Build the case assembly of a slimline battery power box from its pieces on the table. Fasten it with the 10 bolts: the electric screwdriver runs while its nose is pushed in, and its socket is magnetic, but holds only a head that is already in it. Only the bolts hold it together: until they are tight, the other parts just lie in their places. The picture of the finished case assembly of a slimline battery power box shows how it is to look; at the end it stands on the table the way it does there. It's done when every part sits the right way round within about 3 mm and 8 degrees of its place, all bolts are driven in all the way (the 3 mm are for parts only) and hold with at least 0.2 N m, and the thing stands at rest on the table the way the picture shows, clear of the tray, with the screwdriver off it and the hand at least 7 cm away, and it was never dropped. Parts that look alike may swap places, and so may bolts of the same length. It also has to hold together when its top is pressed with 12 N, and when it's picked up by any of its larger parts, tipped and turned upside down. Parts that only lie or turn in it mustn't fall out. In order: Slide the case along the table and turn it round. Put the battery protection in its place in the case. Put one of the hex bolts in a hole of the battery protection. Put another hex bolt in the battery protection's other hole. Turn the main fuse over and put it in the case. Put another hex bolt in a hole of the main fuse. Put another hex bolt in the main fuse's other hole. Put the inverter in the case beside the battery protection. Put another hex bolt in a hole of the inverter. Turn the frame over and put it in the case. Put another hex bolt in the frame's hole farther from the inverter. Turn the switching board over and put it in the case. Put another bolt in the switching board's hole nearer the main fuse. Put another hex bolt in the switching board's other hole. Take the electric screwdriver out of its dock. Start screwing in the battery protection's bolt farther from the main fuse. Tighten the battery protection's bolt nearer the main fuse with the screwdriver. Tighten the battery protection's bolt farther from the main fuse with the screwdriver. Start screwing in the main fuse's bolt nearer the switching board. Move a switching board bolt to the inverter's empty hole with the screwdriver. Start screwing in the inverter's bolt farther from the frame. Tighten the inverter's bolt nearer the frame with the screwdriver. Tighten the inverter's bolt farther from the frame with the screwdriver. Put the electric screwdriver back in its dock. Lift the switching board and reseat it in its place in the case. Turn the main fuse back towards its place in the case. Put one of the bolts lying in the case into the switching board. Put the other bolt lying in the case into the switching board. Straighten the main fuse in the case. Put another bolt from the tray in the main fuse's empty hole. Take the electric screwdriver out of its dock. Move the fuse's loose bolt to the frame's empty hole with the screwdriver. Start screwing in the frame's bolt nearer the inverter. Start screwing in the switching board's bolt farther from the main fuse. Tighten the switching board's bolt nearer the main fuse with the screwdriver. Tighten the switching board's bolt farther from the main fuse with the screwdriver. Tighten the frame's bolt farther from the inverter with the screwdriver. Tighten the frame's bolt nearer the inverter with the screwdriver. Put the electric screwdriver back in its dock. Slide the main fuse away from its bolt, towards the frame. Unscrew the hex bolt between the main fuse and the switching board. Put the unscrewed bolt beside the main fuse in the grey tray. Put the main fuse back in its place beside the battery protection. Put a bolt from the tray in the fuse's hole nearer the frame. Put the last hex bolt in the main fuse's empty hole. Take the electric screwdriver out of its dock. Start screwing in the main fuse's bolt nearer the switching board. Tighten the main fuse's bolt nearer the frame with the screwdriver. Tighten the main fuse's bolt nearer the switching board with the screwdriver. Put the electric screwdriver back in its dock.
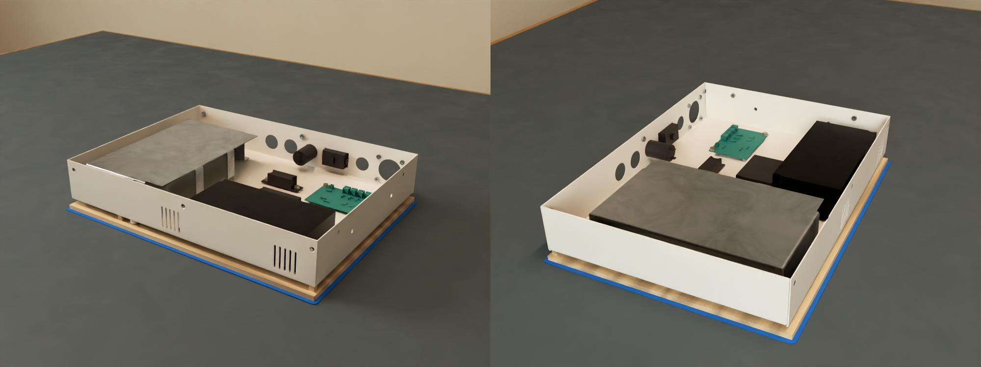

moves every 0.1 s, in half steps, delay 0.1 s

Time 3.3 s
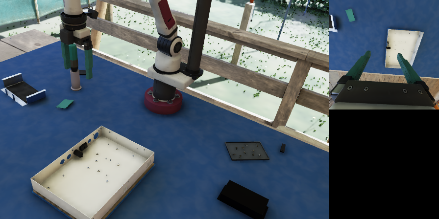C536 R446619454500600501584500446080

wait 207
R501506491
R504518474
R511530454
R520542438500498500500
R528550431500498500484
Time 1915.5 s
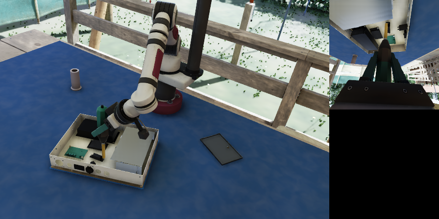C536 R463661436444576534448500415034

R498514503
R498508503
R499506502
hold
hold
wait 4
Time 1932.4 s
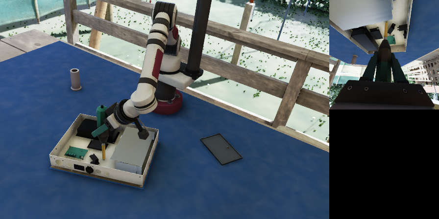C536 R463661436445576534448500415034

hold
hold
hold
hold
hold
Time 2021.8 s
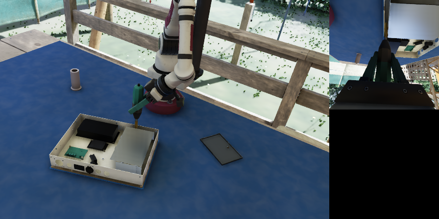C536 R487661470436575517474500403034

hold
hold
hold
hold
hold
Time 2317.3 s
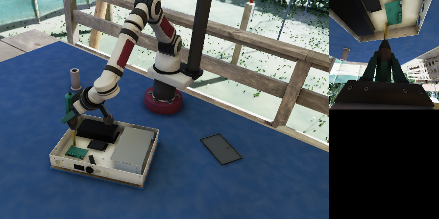C536 R436661450443575534449500414034

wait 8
R500498497
R498498496
R497498498
hold
R498498499
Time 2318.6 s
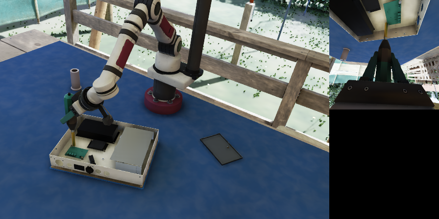C536 R435661449443575534449500414034

R498498499
hold
hold
hold
hold
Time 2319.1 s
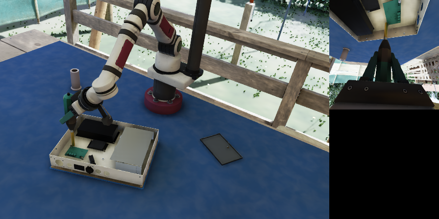C536 R435661449443575534449500414034

hold
hold
hold
hold
hold
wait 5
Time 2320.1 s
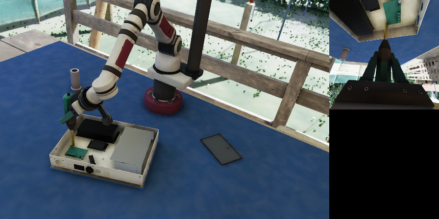C536 R435661449443575534449500414034

hold
hold
hold
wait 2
R500498497
hold
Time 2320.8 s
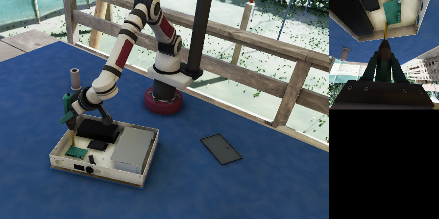C536 R435661449443575534449500414034

hold
hold
hold
hold
hold
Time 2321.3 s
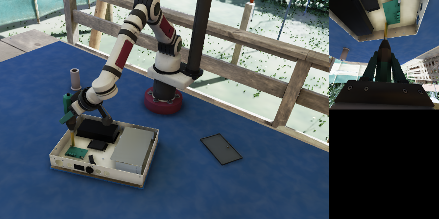C536 R435661449443575534449500414034

hold
hold
R502498501
R503498502
R503492502
R502486501
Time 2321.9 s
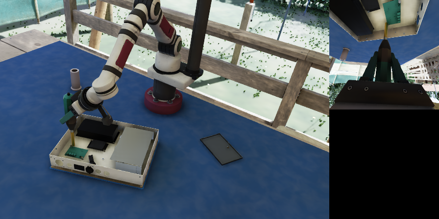C536 R435661449443575534449500414034

R502488501
hold
hold
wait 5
R498488499
R494476498
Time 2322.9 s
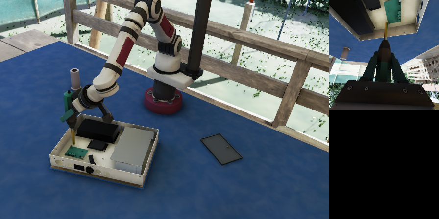C536 R435659449443575534449500414034

R491474496500502500500
R489480492
R490488493
hold
hold
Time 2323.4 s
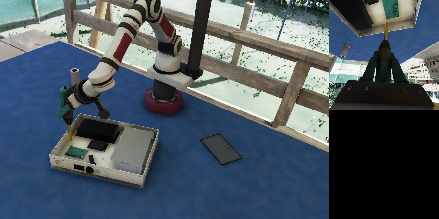C536 R433654448444575534448500415034

hold
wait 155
R506504505
R515514513
R515520513
R507524507
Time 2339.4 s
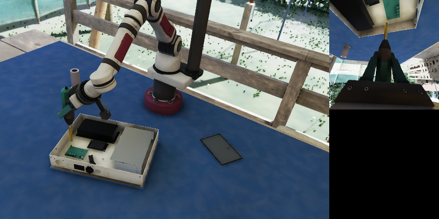C536 R434656449443575534448499414034

R503520502
R502514501
R500508500
hold
hold
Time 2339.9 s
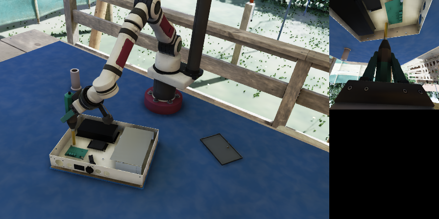C536 R435661451443575534448500414034

hold
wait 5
R500498497
hold
R498500499
R498498499
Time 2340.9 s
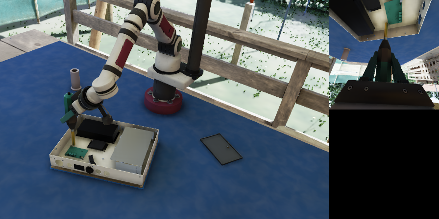C536 R435661450443575534448500414034

R497498498
hold
R498498499
hold
hold
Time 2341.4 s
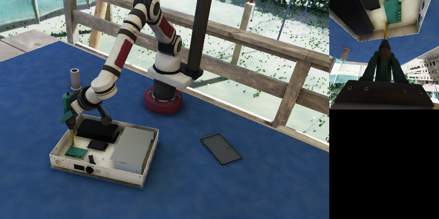C536 R434661450443575534448500414034

hold
hold
hold
hold
hold
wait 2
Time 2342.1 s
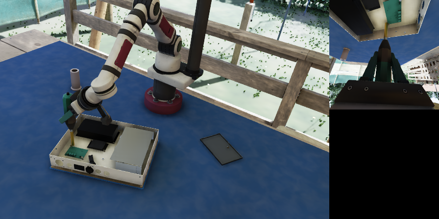C536 R434661450443575534448500414034

R500498497
hold
hold
R500498500500500500500
hold
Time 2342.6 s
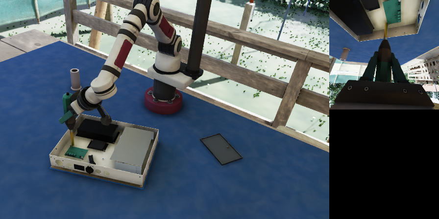C536 R434661449443575534448500414034

hold
hold
hold
hold
hold
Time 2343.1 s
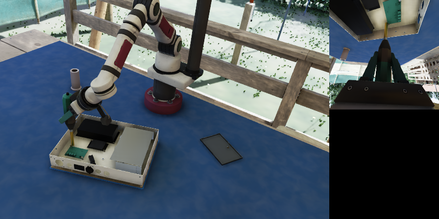C536 R434661450443575534448500414034

hold
hold
hold
hold
hold
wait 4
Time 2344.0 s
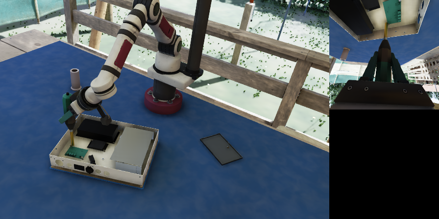C536 R434661450443575534448500414034

hold
hold
hold
hold
hold
hold
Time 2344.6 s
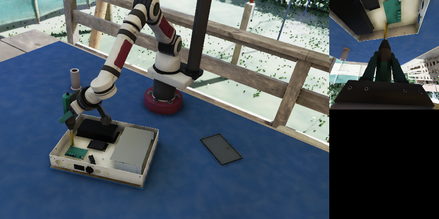C536 R434661450443575534448500414034

hold
hold
hold
hold
hold
hold
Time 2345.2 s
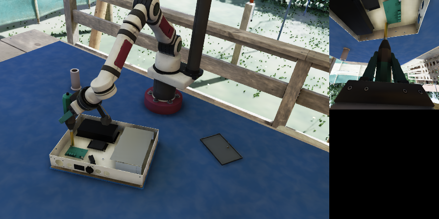C536 R434661450443575534448500414034

R500498497
hold
R500498500
hold
hold
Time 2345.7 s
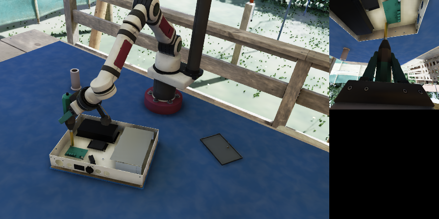C536 R434661449444575534448500414034

hold
hold
hold
hold
R502498501
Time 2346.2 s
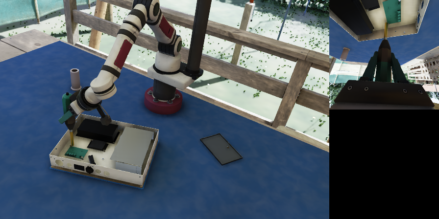C536 R434661449443575534448500414034

R503498502
R502494501
R500488503
R500488503
hold
